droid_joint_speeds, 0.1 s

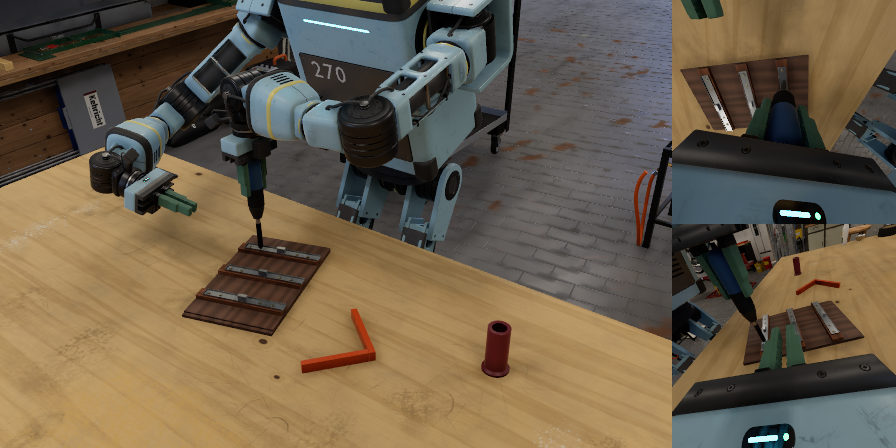R joints 52 34 -40 72 -57 85 -93, 459 -146 137, -26 94 -23, 96 26 0, 8. L joints 93 5 -89 103 76 -93 7, 354 -57 170, 0 0 -100, -100 1 0, 35. Torso joints 472. Base. Camera 1262 930 836, -66 -56 -50, -63 78 -3

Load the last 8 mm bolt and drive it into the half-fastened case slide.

[0.00, 0.01, 0.00, 0.01, 0.00, 0.00, 0.01, 0.92, 0.00, 0.01, 0.01, -0.01, 0.00, 0.00, -0.02, 1.00, 0.000, 0.000, 0.000, 0.00]
